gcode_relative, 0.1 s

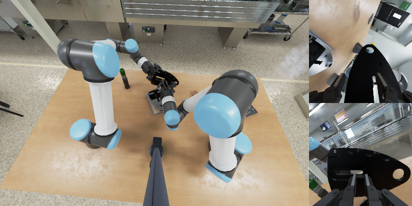R 404 -18 217, 97 18 -19, 8 -90 -44, 17. L 468 18 186, -63 -75 -20, 24 -44 87, 67. Camera -95 5 846, 48 4 -88, 8 -100 0

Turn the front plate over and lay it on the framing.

T1 G91 G1 X0.3 Y1.4 Z-2.0 A-0.2 B1.9 C-1.2 S0.1
T2 G91 G1 X12.7 Y6.1 Z4.2 A0.6 B-0.5 C-0.2 S66.6
